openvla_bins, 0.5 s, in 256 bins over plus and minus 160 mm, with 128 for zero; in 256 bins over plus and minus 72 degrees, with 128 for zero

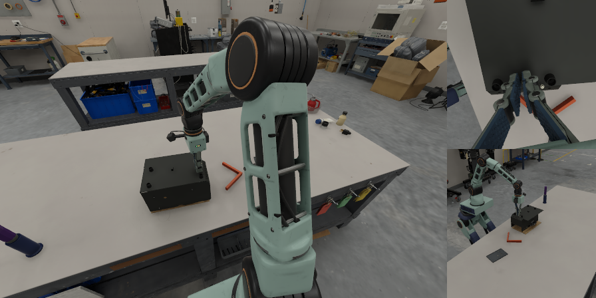R -107 77 712, 0 76 64, -39 -59 70, 6. Base. Camera 691, 0 -76 -65

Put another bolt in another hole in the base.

128 128 128 128 127 127 39 128 128 128
